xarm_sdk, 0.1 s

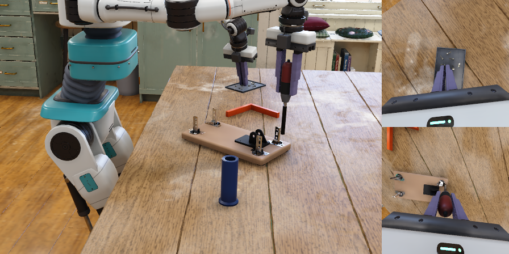R 620 -240 195, 0 0 -100, 82 -58 0, 33. L 507 422 19, 15 30 -94, 89 -45 -1, 5. Base. Camera 485 -1640 619, -9 93 -36, 100 10 1
right.set_servo_cartesian([619.9, -240.0, 195.5, -180.0, -0.3, 54.6])
right.set_gripper_position(217)
left.set_servo_cartesian([506.9, 422.4, 18.8, -179.6, -19.7, 63.0])
left.set_gripper_position(34)
base.move(0.0, 0.0, 0.0)

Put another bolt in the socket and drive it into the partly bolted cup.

right.set_servo_cartesian([619.7, -240.0, 196.4, -180.0, -0.3, 54.6])
right.set_gripper_position(0)
left.set_servo_cartesian([505.5, 420.7, 18.9, -179.8, -18.2, 63.1])
left.set_gripper_position(50)
base.move(-0.2, 0.0, 0.0)
